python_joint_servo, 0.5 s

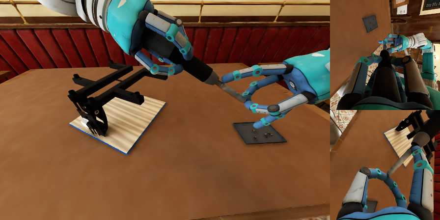R joints 67 65 -85 119 -76 30 -128, 372 -110 961, 0 71 -71, 100 0 -1, 0, tips 0 -4 111, 75 0 122, 0 6 111, -76 0 121. L joints 86 60 -101 122 -18 8 -40, 373 32 1045, 3 -88 -47, 68 -33 65, 22, tips 0 17 123, 18 0 123, 0 -18 122, -17 0 123. Torso joints 509. Base. Head 12 42. Camera 158 17 1109, 73 16 -67, 21 -98 0
right.servo_j([1.175, 1.129, -1.488, 2.079, -1.324, 0.524, -2.242])
right.gripper.move(0.000)
right.move_thumb(0.000, -0.004, 0.111)
right.move_index(0.075, 0.000, 0.122)
right.move_middle(0.000, 0.006, 0.111)
right.move_ring(-0.076, 0.000, 0.121)
left.servo_j([1.509, 1.048, -1.759, 2.128, -0.322, 0.136, -0.695])
left.gripper.move(0.022)
left.move_thumb(0.000, 0.017, 0.123)
left.move_index(0.018, 0.000, 0.123)
left.move_middle(0.000, -0.018, 0.122)
left.move_ring(-0.017, 0.000, 0.123)
torso.move(0.509)
base.move(0.000, 0.000, 0.000)
head.move(0.211, 0.733)

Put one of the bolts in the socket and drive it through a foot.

right.servo_j([1.177, 1.130, -1.488, 2.082, -1.327, 0.524, -2.238])
right.move_thumb(0.000, 0.002, 0.105)
right.move_index(0.076, 0.000, 0.122)
right.move_middle(0.000, -0.007, 0.101)
left.servo_j([1.497, 1.037, -1.753, 2.125, -0.325, 0.127, -0.700])
left.gripper.move(0.007)
left.move_thumb(0.000, -0.013, 0.100)
left.move_index(-0.023, 0.005, 0.088)
left.move_middle(0.001, 0.021, 0.085)
left.move_ring(0.022, 0.005, 0.091)
head.move(0.213, 0.732)
